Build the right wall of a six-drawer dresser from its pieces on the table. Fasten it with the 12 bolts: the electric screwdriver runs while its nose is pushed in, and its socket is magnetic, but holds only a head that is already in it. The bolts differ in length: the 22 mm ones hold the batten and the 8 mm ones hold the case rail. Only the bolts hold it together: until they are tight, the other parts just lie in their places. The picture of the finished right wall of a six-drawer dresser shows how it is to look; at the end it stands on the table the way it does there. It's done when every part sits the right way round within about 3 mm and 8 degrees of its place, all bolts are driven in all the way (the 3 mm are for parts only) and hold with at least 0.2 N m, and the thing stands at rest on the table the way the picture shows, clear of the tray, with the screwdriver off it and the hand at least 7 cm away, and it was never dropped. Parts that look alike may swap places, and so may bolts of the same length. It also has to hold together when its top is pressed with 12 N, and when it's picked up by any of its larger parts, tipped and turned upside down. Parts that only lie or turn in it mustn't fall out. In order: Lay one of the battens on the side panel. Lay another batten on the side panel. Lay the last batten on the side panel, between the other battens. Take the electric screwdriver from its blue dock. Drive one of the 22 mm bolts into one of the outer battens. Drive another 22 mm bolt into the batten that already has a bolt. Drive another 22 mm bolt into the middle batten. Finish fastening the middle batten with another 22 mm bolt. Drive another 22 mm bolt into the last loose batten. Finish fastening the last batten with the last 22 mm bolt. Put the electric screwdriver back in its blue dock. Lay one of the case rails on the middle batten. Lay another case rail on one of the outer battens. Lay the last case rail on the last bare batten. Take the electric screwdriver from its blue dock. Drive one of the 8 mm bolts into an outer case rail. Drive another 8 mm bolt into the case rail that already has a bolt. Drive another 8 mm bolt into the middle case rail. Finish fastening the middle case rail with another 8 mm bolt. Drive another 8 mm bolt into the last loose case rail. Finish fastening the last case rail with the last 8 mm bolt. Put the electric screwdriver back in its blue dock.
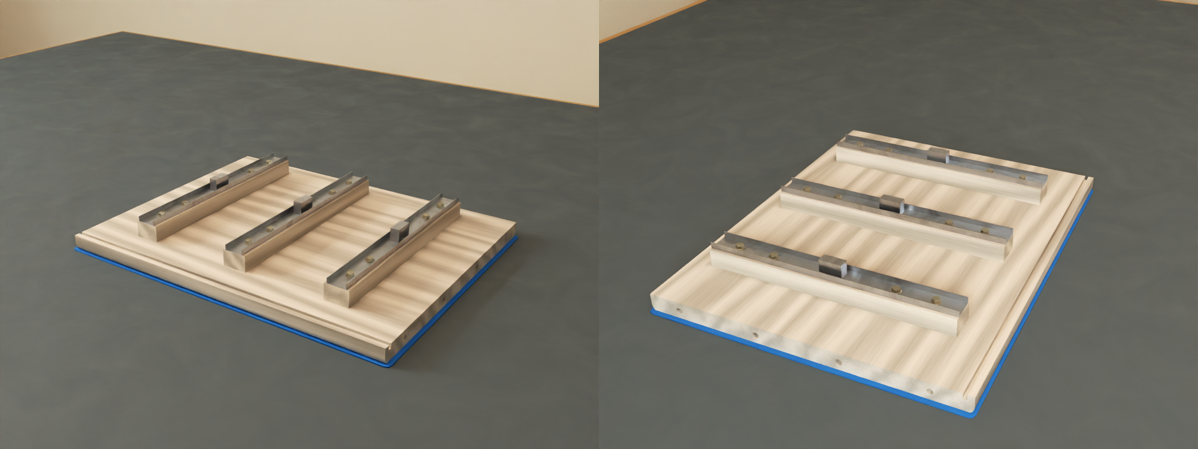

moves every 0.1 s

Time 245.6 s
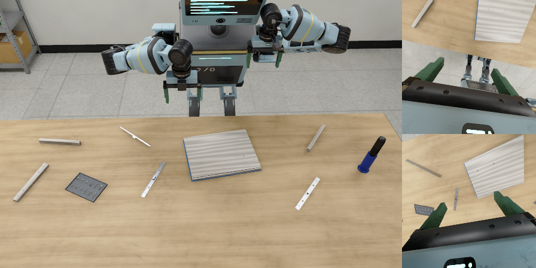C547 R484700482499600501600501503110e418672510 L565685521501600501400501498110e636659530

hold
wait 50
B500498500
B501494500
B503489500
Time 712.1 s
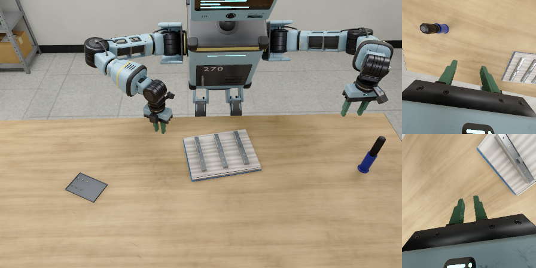C547 R458743483500600500591500459022e396672526 L647701465500600501400500493054e664666538

L548520490500501499500
L548524489500502499500e500506497
L547526489
L544524490
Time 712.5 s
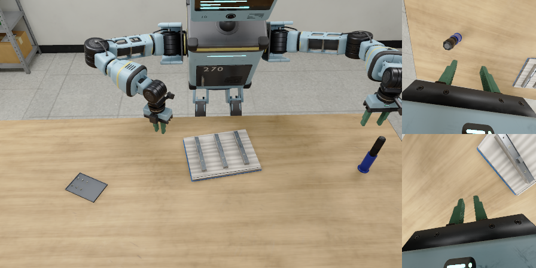C547 R458743482500600500591500459022e396672526 L667711461500600501400500496054e665670537

L540522491500501499500
L533520491500502499500
L521518494
L510515498
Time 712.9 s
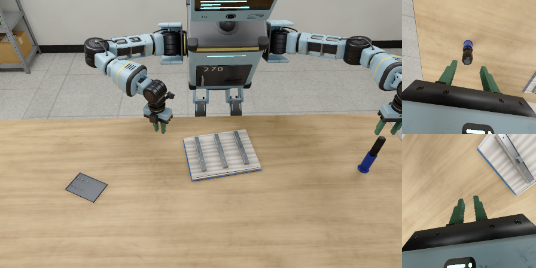C547 R458743482500600500591500459022e396672526 L681720458500600501400500498054e663673532

L503508499
hold
hold
hold
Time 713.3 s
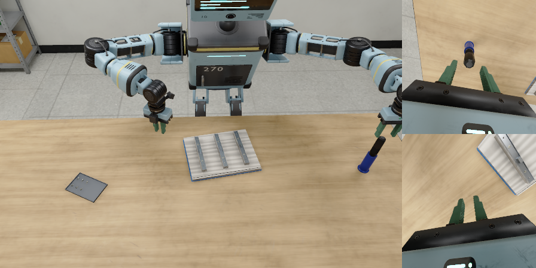C547 R458743482500600500591500459022e396672526 L682722458501600501400501498054e663674532

hold
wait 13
L500500500500500500488
L500507500500499500500
L500518499500498500500
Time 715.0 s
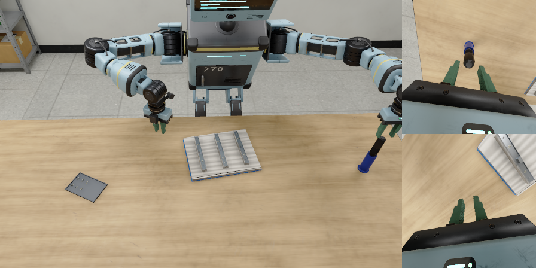C547 R458743483500600500591500459022e396672526 L682723458501600501400501497042e663675532

L500527498e501507500
L499533497
L500532498
L501530500
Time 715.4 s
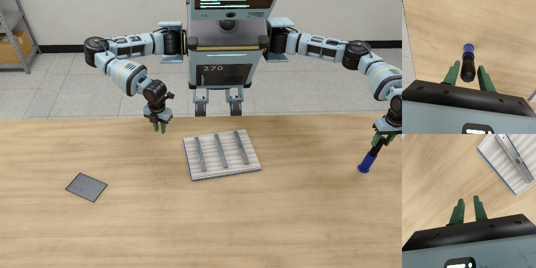C547 R458743483500600500591500459022e396672526 L682736457501600501400501496042e663679532

L501522501
L500518501
L500510500
hold
